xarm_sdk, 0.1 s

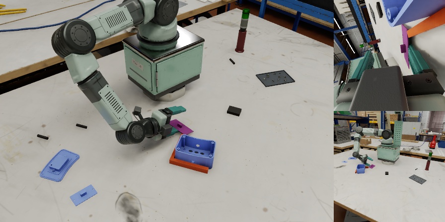R 240 -126 55, -6 95 -31, 3 -31 -95, 77. Camera 875 -688 816, -59 48 -65, 63 78 0
arm.set_servo_cartesian([240.3, -126.1, 55.0, -108.2, -0.5, 3.5])
arm.set_gripper_position(698)

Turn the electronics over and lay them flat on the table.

arm.set_servo_cartesian([242.3, -140.7, 54.0, -108.2, -0.5, 1.5])
arm.set_gripper_position(727)
